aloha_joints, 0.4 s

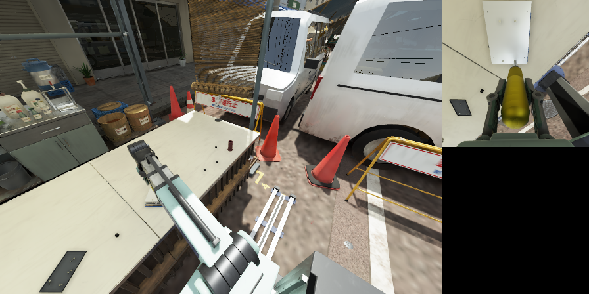R joints 10 98 52 61 1 -99 41, 607 -89 216, -1 2 -100, -77 -63 0, 35. Torso joints 630. Base. Head -54 39. Camera 6 101 871, 46 -63 -63, -81 -59 0
[0.168, 1.718, 0.052, 0.061, 0.021, -1.733, 0.721, 0.37, 0.630, 0.000, 0.000, 0.000, -0.942, 0.679]

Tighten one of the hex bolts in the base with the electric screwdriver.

[0.168, 1.711, 0.053, 0.061, 0.008, -1.718, 0.719, 0.00, 0.630, 0.000, 0.000, 0.000, -0.942, 0.679]
